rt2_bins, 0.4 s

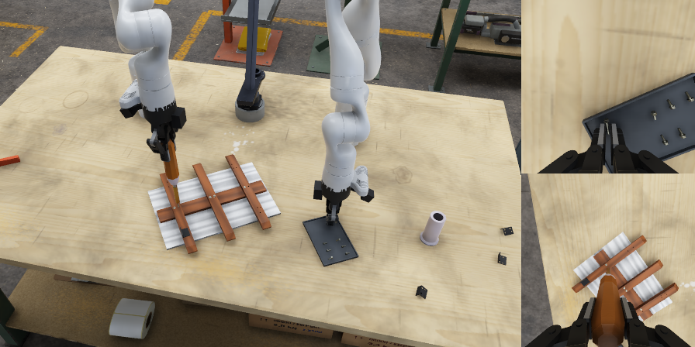R 472 -89 242, 1 1 -100, -100 5 -1, 30. L 421 321 28, 0 0 -100, 100 10 0, 6. Camera 1254 307 1014, -69 -15 -71, -21 98 0

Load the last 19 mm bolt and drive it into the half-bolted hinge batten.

0 128 128 130 128 128 128 255 128 128 128 128 128 128 231
